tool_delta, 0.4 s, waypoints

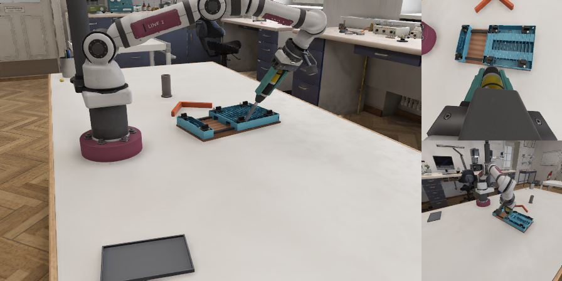R 162 286 1102, -47 83 29, 77 22 60, 33. Camera 1186, 0 38 93, 100 0 0

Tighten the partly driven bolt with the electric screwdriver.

R513493488497494500467
